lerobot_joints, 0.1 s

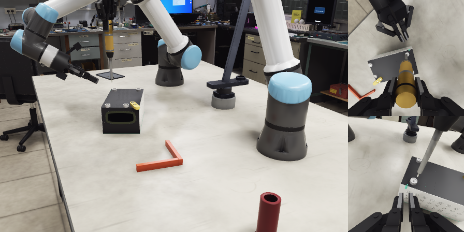R joints 9 38 74 56 70 1, 517 -129 145, -82 22 -52, 14 97 18, 8. L joints 41 19 68 87 90 1, 450 -91 346, 0 0 -100, -64 -77 -1, 30. Camera 755 1111 471, -40 -84 -36, -91 42 1
{"right_j1.pos": 8.7, "right_j2.pos": 38.1, "right_j3.pos": 73.5, "right_j4.pos": 56.1, "right_j5.pos": 69.6, "right_j6.pos": 0.6, "right_grip.pos": 10, "left_j1.pos": 40.7, "left_j2.pos": 19.1, "left_j3.pos": 67.9, "left_j4.pos": 86.8, "left_j5.pos": 90.3, "left_j6.pos": 1.1, "left_grip.pos": 35}

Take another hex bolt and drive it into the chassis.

{"right_j1.pos": 5.3, "right_j2.pos": 33.1, "right_j3.pos": 80.6, "right_j4.pos": 63.0, "right_j5.pos": 75.6, "right_j6.pos": -8.1, "right_grip.pos": 11, "left_j1.pos": 41.6, "left_j2.pos": 20.2, "left_j3.pos": 68.7, "left_j4.pos": 89.1, "left_j5.pos": 90.1, "left_j6.pos": 1.9, "left_grip.pos": 0}
